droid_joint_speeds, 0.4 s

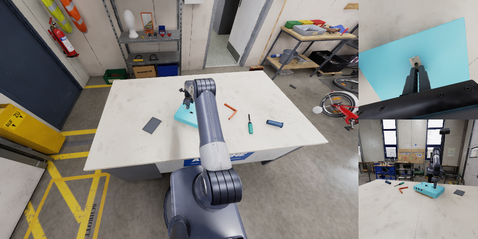R joints 0 76 43 0 61 123, 685 2 81, -1 0 -100, 84 -54 -1, 6. Torso joints 586. Base. Head -6 54. Camera 15 146 842, 58 -6 -81, -10 -99 0

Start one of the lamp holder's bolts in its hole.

[0.00, -0.01, 0.02, 0.01, -0.01, -0.01, 0.82, 0.000, 0.000, 0.000, 0.000, 0.00, 0.00]
